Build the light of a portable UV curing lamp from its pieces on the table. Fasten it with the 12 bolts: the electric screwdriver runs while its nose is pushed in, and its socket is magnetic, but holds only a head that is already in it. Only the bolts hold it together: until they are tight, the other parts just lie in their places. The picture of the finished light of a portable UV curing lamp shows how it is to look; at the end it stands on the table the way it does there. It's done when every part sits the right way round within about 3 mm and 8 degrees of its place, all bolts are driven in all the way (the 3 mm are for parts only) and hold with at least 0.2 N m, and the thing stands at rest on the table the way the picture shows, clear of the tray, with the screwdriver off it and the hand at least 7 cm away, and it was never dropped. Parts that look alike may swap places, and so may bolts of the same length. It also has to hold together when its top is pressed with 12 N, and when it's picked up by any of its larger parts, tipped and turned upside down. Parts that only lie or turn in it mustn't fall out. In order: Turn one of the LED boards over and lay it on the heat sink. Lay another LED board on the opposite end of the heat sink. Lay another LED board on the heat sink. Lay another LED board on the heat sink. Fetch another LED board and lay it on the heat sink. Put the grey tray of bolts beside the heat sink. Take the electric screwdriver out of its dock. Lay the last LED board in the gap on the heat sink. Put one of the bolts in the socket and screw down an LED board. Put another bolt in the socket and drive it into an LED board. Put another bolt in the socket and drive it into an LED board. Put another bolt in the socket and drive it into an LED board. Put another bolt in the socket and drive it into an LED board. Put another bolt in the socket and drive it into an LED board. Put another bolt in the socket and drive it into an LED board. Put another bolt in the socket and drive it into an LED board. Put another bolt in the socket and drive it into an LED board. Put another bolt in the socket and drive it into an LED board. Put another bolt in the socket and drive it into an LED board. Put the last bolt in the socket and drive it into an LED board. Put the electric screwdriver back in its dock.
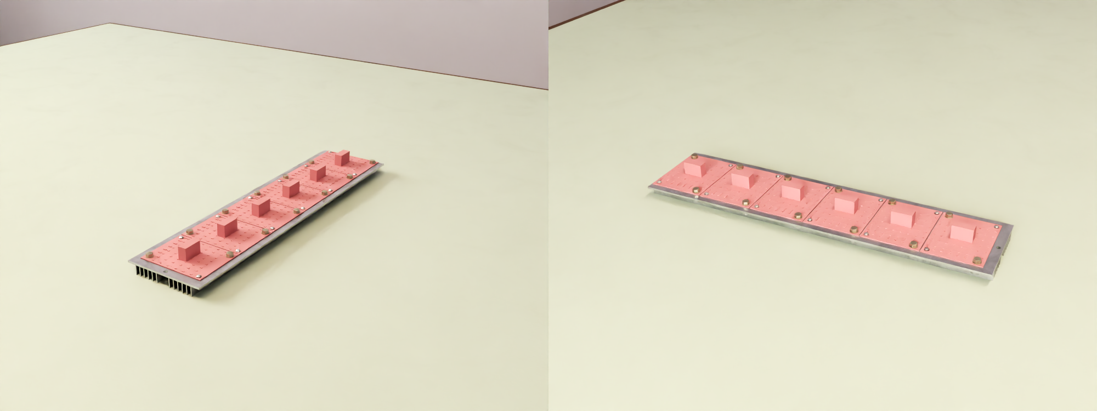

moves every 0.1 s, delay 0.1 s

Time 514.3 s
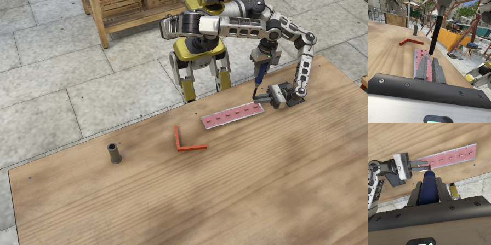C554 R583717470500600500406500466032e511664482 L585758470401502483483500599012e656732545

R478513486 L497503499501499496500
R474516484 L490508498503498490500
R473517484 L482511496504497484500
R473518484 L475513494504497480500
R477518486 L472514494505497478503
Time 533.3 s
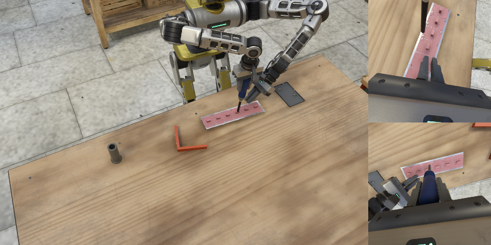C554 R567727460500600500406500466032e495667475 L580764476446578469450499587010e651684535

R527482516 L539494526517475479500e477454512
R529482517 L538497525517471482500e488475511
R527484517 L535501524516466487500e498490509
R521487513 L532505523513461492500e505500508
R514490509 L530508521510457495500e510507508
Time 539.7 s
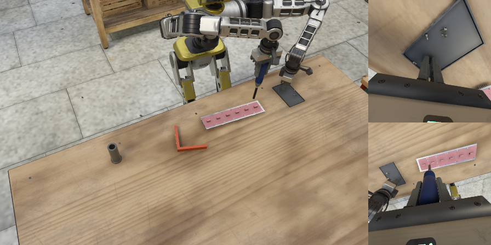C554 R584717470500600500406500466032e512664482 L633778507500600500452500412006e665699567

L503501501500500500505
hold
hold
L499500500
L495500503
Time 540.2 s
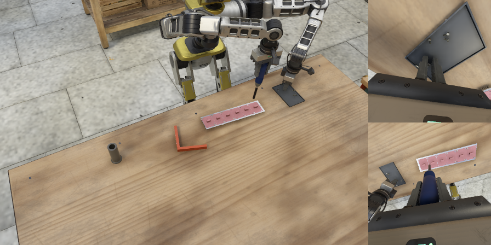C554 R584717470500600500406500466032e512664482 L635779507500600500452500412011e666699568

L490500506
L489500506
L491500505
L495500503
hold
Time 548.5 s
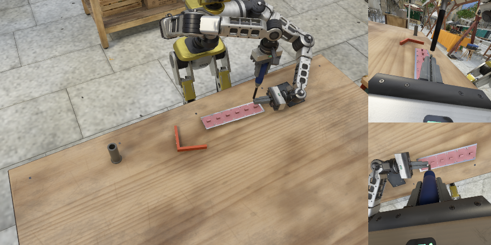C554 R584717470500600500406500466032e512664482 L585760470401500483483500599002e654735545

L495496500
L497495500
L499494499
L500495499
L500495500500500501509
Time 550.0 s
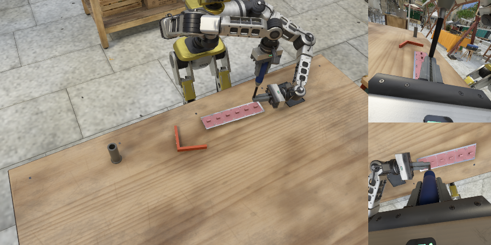C554 R584716470500600500406500466032e513664482 L583756470401500483483500599003e655733546

L499499500
L499501500
hold
L500501500
hold
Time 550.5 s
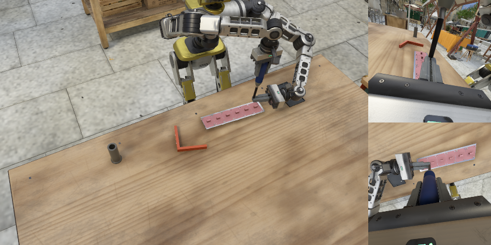C554 R584716470500600500406500466032e512664482 L583756470401500483483500599002e655734545

hold
hold
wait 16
L500499500500500500514
L500499500500500500510
hold
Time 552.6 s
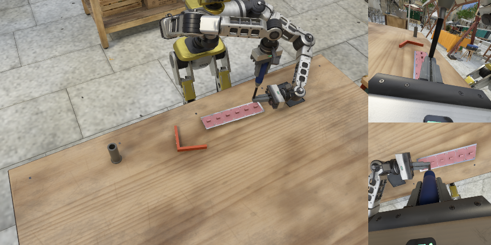C554 R584717470500600500406500466032e512664482 L583756470401500483483500599014e655734545

hold
hold
L502502501
L503503501
L504504501500500499500
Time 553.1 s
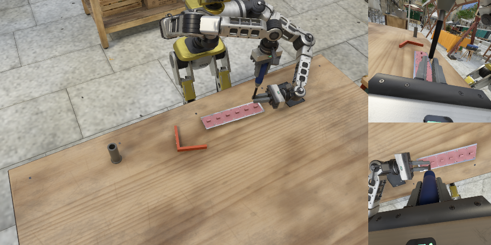C554 R584717470500600500406500466032e512664482 L583757470401500483483500599012e655734546

L504505501500500498500
R496501500 L503504501500500498500
R492504500
R486508500
R480511501 L499500500501500499500
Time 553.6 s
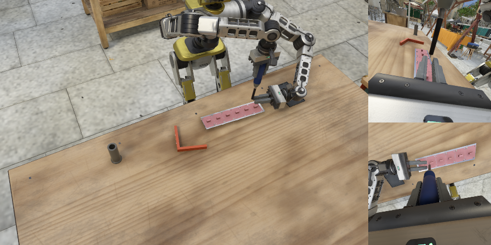C554 R581719470500600500406500466032e511664481 L585758470401502483483500599012e655734546

R473514501 L493504498502499493500
R469517501 L486509497503498487500
R469518501 L479512496504497482500
R472518502 L474514495504496478503
R478517502 L473513494505496477500e499468479
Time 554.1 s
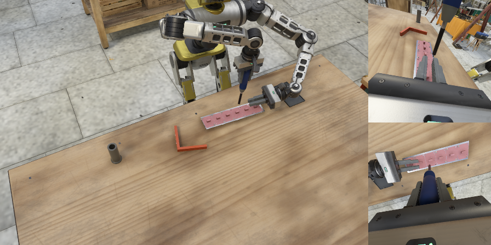C554 R566728471500600500406500466032e496664477 L578763469405524480480499598012e656729544

R484516500 L474513495505497478492
R491513500 L480514496504497483500
R496509500 L486515497503498488495
R500506500 L493513498502499493500
R500504500 L498510499
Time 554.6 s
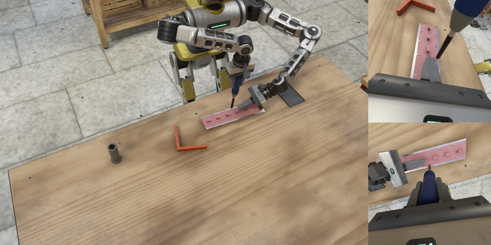C554 R560735471500600500406500466032e490666475 L567770467418553479475500597000e653715533

L500507500
L500504500
hold
R501499500
hold
hold
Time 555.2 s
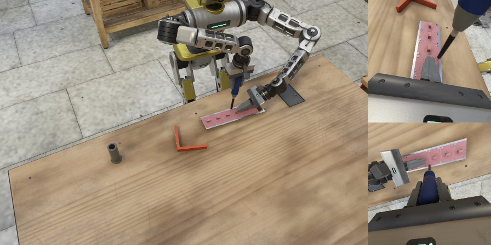C554 R561736471500600500406500466032e490667475 L566772466419554478474500597000e652716532

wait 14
R500500500
R500501500
R500502500
R500502500
R500502500
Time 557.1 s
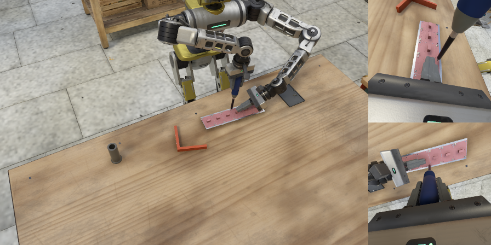C554 R561737471500600500406500466032e490667474 L566772466419554478474500597000e652716532

R500502500
R500502500
hold
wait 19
R500500500
R500502500
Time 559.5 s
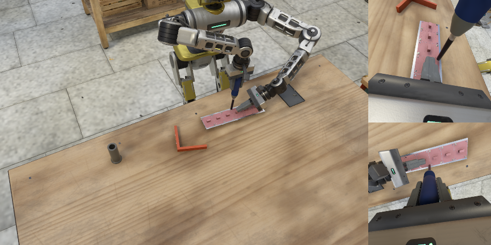C554 R561738471500600500406500466032e490668474 L566772466419554478474500597000e652716532

R500503500
R500504500
R500504500
R499504500
R499504500
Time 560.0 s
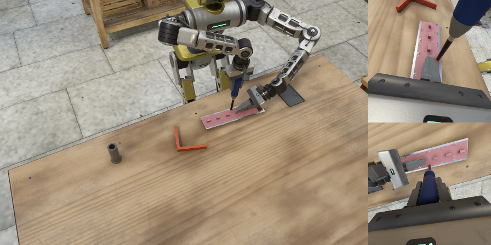C554 R561739471500600500406500466032e490668474 L566772466419554478474500597000e652716532

hold
hold
hold
R500504500
hold
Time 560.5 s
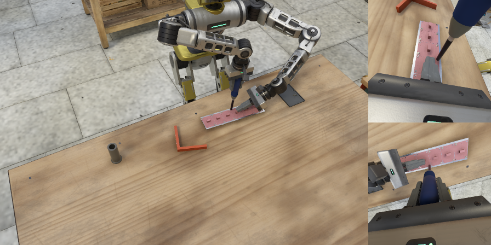C554 R560739471500600500406500466032e490668474 L566772466419554478474500597000e652716532

hold
hold
R500504500
hold
hold
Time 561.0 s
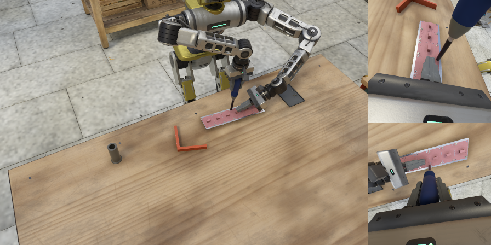C554 R561739471500600500406500466032e490668474 L566772466419554478474500597000e652716532

hold
R500504500
hold
hold
hold
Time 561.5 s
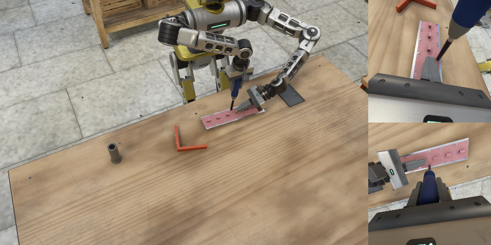C554 R561740471500600500406500466032e490668474 L566772466419554478474500597000e652716532

hold
R500504500
hold
hold
hold
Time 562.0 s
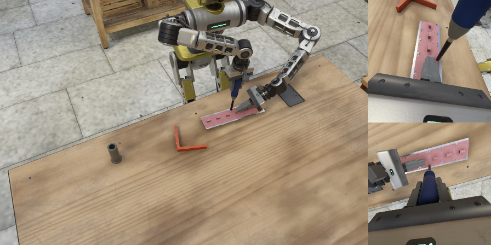C554 R561740471500600500406500466032e490668474 L566772466419554478474500597000e652716532

hold
R500504500
hold
hold
R500504500
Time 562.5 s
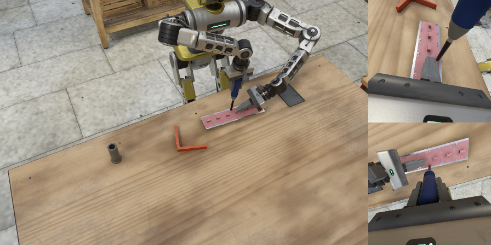C554 R561740471500600500406500466032e490668474 L566772466419554478474500597000e652716532

hold
R500504500
hold
hold
hold
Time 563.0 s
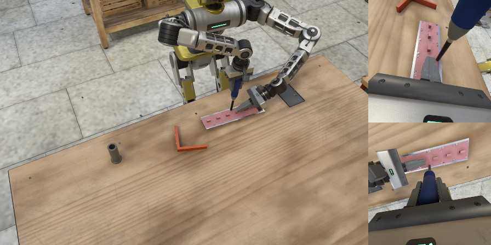C554 R561740471500600500406500466032e490668474 L566772466419554478474500597000e652716532

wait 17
R500503500
R500501500
R501497500
R501493500
R500488500
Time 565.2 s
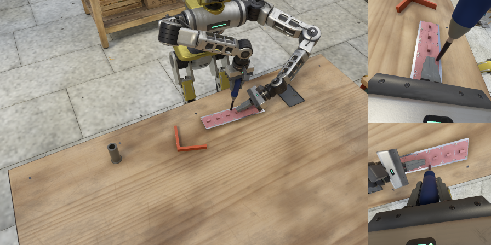C554 R561739471500600500406500466032e490668474 L566772466419554478474500597000e652716532

R500482501e497491506 L500503501
R500483500 L500500501
R500485500 L500497501
R500488500 L500492500
R500491500 L500489500
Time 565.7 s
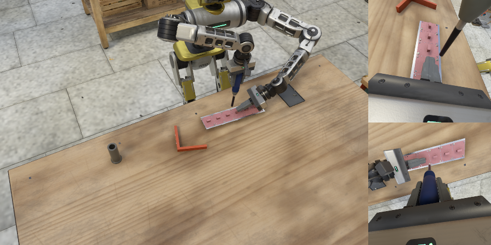C554 R561732472500600500406500466032e490665476 L566771467419554479474500597000e652715532

R500494500 L500489500
L500492500
L500495500
hold
hold
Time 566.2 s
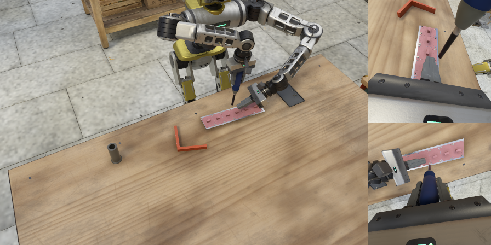C554 R561730472500600500406500466032e489664477 L566767466419554479475500597000e652712532

hold
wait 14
L501500501500500499500
L505499504501499496500
L511498507502498492514
L519496513504497487507e502461505
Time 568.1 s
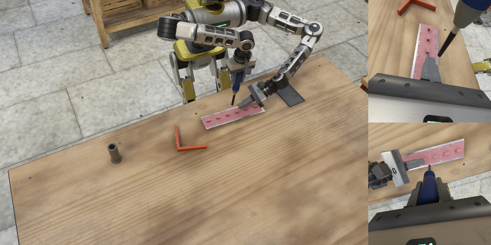C554 R561730472500600500406500466032e489664476 L568767468421558478474500596001e653710532

R501498500 L526495518506495482495
R504496500 L533493523508494478500
R510493500 L537492526509494475506e495449513
R519489499 L538493527511494474500e496461513
R526485499 L539496526511492476500e497472513
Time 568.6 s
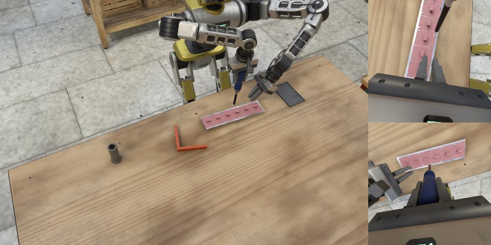C554 R564728471500600500406500466032e491664477 L584763479451585481464500593012e653685538

R531482499 L540500526510490479500e501485515
R533480499 L540503527509488482500e507497518
R531482499 L539507527508485486500e513510521
R525486499 L538510526508483489505e518520524
R518490499 L537512526507481491500e519527526
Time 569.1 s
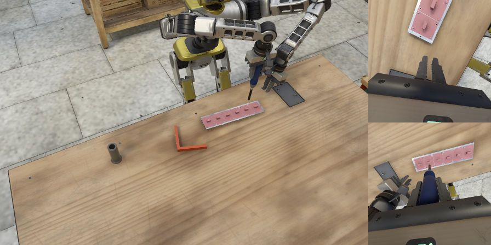C554 R580719470500600500406500466032e507664480 L605764492484598489444500583013e655680547

R511493500 L535513526506481493497e517528527
R505497500 L533513525506482494500e514527525
L529513521506484495500e509523521
L523513516505488496500
L516511511504492497500e503513510
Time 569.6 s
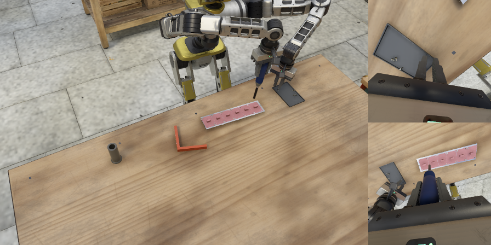C554 R584717470500600500406500466032e513664482 L623772505497600498420499560014e664693561

L509507506
L503506502501499499500
hold
R500499500 L500501500
hold
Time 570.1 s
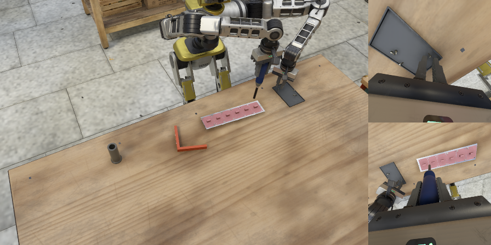C554 R584717470500600500406500466032e513665482 L626775507500600500417500556014e665697564

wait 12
L499501500
L499503500
L500506500500501500500
L500507500
L500507500
L500506500
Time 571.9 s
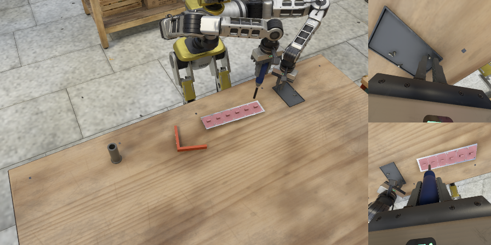C554 R584717470500600500406500466032e513665482 L626777507500600501418500557014e665698563

L500505500
L500503500
hold
hold
L500500500500500500486
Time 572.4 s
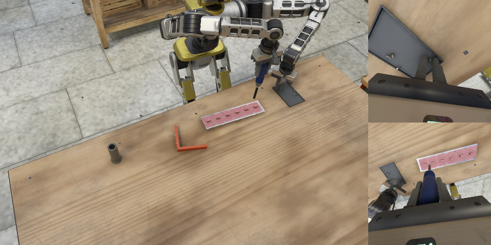C554 R584717470500600500406500466032e513665482 L626779507500600500418500557014e665698562

hold
hold
hold
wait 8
L500499500500496500500
L500498500500492500500
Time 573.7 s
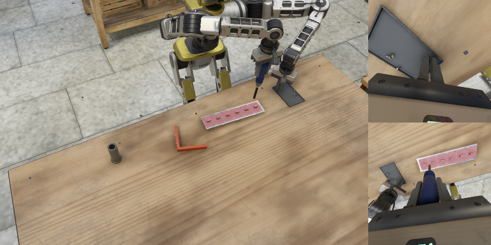C554 R584717470500600500406500466032e513665482 L626779507500600500417500556006e665698562

L500498501500484500500
L500499501500476500500
L500500501500471500500
L501500501500470500500
L501500501500470500500
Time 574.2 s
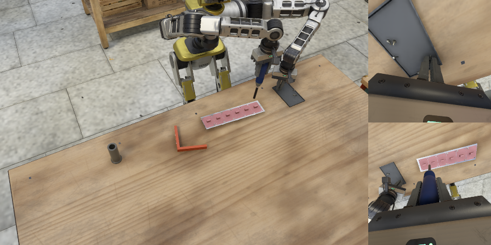C554 R584717470500600500406500466032e513665482 L626778507500600501402500520006e665699563

L500500501500470500500
L500500501500470500500
L500501501500471500500
L500501501500477500500
L500502500500485500515
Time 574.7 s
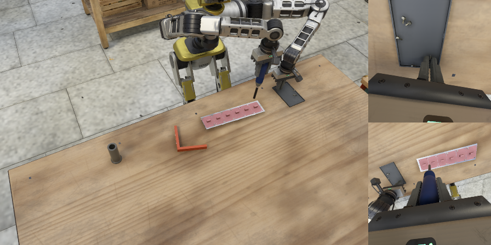C554 R584717470500600500406500466032e513665482 L627779508499600501406500466006e665700564

L500501500500492500505
hold
L500498500
L500495500e500495499
Re499498500 L500493500
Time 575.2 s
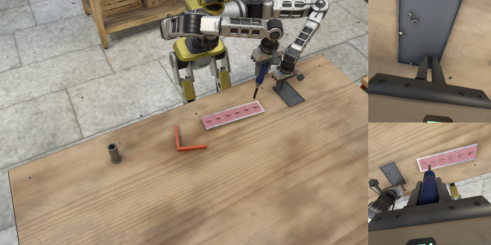C554 R584717470500600500406500466032e513665482 L627778508499600501410500457011e665701564

L500492500e500496502
L500493501
L500493500
L500497501
hold
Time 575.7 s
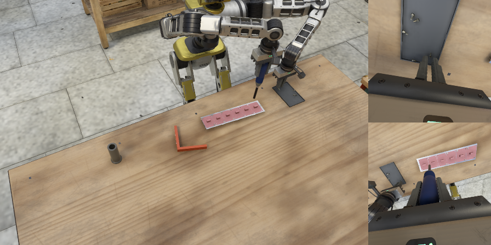C554 R584717470500600500406500466032e513664482 L627775508499600500410500457011e665699565

hold
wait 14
L500497500
L500494500500502500500
L501492500500508500500
L501491500500515500500
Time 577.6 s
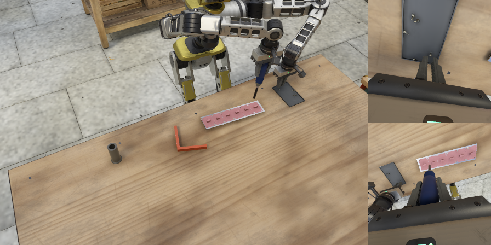C554 R584717470500600500406500466032e513664482 L627773508499600501409500459011e665699565

L500492499500523500500
L500495498500531500500
L500498498500538500500e499497498
L501500498500542500500
L501501498500543500500
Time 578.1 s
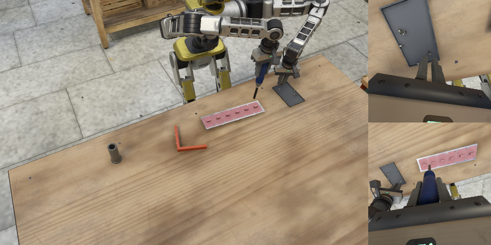C554 R584717470500600500406500466032e513664482 L627770507500600501401500513011e665698566

L501501498500543500503
L501501498500543500500e500499499
L501501498500543500496
L501501498500543500500
L501501499500543500500e500499499
